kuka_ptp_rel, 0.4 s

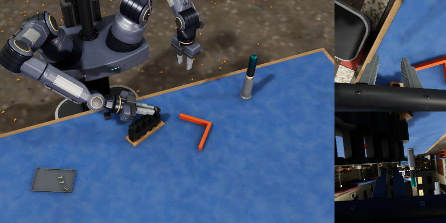R joints 11 60 31 100 66 19 41, 503 109 107, 19 90 -40, -98 21 3, 8. L joints -49 17 -67 114 -4 54 101, 371 300 172, 0 0 -100, 91 41 0, 38. Torso joints 458. Base. Camera 1579 -242 1469, -59 23 -77, 35 94 1

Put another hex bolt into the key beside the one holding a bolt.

R: PTP_REL {A1 7.94, A2 6.52, A3 6.76, A4 0.27, A5 1.61, A6 1.04, A7 -9.51}
R: GRIP(0.0)
L: PTP_REL {A1 -0.08, A2 -0.06, A3 -0.05, A4 -0.03, A5 -0.06, A6 0.07, A7 0.05}
